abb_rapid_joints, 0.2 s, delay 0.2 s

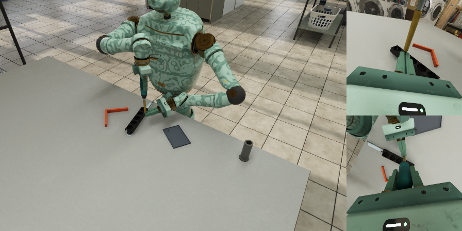R joints 100 -7 -72 81 138 -137 -7, 441 97 256, 0 0 -100, 57 82 0, 32. L joints 62 56 -108 130 -38 -57 -57, 435 102 84, 79 -59 -20, -59 -80 2, 2. Torso joints 256. Base. Camera 1184 724 866, -66 -41 -63, -54 84 3
T_ROB_R: MoveAbsJ [100.4,-7.0,-72.0,80.6,138.3,-137.3,-6.5], vmax, fine, tool0;
T_ROB_R: g_MoveTo 31.9;
T_ROB_L: MoveAbsJ [62.4,56.2,-107.6,129.8,-38.0,-57.3,-57.3], vmax, fine, tool0;
T_ROB_L: g_MoveTo 1.8;
Set_torso [256.4];
Set_base [0.0,0.0,0.0];

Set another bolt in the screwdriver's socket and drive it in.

T_ROB_R: MoveAbsJ [100.1,-7.0,-72.1,80.6,137.9,-137.2,-6.6], vmax, fine, tool0;
T_ROB_R: g_MoveTo 22.0;
T_ROB_L: MoveAbsJ [62.4,56.3,-107.6,129.9,-38.1,-57.3,-57.3], vmax, fine, tool0;
T_ROB_L: g_MoveTo 0.0;
